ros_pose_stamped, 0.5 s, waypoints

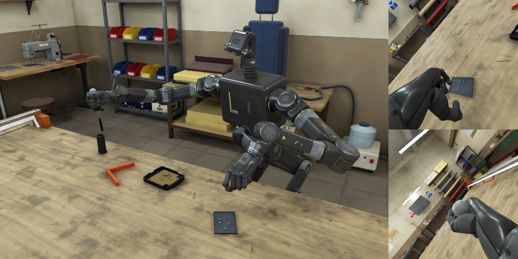R 646 -430 297, 59 80 4, 80 -59 9, 0, tips 35 65 102, 20 38 70, 5 36 70, -9 31 68, -21 29 66. L 495 314 108, -1 0 -100, -99 12 1, 28, tips 16 -18 107, 16 -77 109, 7 -44 74, -10 -40 66, -21 -39 60. Base. Camera 1239 922 734, -62 -69 -39, -74 67 -2
right_pose: {position: {x: 0.6459, y: -0.4299, z: 0.2972}, orientation: {x: -0.603, y: -0.340, z: -0.658, w: 0.296}}
right_gripper: {position: 0.0000}
right_thumb: {thumb_x: 0.0346, thumb_y: 0.0651, thumb_z: 0.1022}
right_index: {index_x: 0.0200, index_y: 0.0376, index_z: 0.0703}
right_middle: {middle_x: 0.0054, middle_y: 0.0360, middle_z: 0.0705}
right_ring: {ring_x: -0.0091, ring_y: 0.0314, ring_z: 0.0677}
right_little: {little_x: -0.0212, little_y: 0.0288, little_z: 0.0660}
left_pose: {position: {x: 0.4946, y: 0.3141, z: 0.1082}, orientation: {x: 0.665, y: -0.747, z: -0.001, w: 0.003}}
left_gripper: {position: 0.0276}
left_thumb: {thumb_x: 0.0163, thumb_y: -0.0177, thumb_z: 0.1071}
left_index: {index_x: 0.0159, index_y: -0.0766, index_z: 0.1089}
left_middle: {middle_x: 0.0065, middle_y: -0.0440, middle_z: 0.0743}
left_ring: {ring_x: -0.0099, ring_y: -0.0402, ring_z: 0.0659}
left_little: {little_x: -0.0208, little_y: -0.0387, little_z: 0.0599}
base: {forward: 0.0000, left: 0.0000, turn_left: 0.000}

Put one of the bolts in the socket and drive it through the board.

right_pose: {position: {x: 0.6456, y: -0.4301, z: 0.2978}, orientation: {x: -0.605, y: -0.341, z: -0.656, w: 0.295}}
right_thumb: {thumb_x: 0.0321, thumb_y: 0.0750, thumb_z: 0.0953}
right_index: {index_x: 0.0201, index_y: 0.0450, index_z: 0.0517}
right_middle: {middle_x: 0.0053, middle_y: 0.0412, middle_z: 0.0506}
right_ring: {ring_x: -0.0100, ring_y: 0.0416, ring_z: 0.0465}
right_little: {little_x: -0.0222, little_y: 0.0408, little_z: 0.0440}
left_pose: {position: {x: 0.5290, y: 0.3506, z: 0.0703}, orientation: {x: 0.840, y: -0.542, z: -0.001, w: -0.004}}
left_gripper: {position: 0.0080}
left_thumb: {thumb_x: 0.0173, thumb_y: -0.0311, thumb_z: 0.1067}
left_index: {index_x: 0.0179, index_y: -0.0623, index_z: 0.1078}
left_middle: {middle_x: 0.0065, middle_y: -0.0434, middle_z: 0.0738}
left_ring: {ring_x: -0.0099, ring_y: -0.0404, ring_z: 0.0656}
left_little: {little_x: -0.0211, little_y: -0.0391, little_z: 0.0595}
base: {forward: 0.0000, left: 0.0001, turn_left: 0.000}
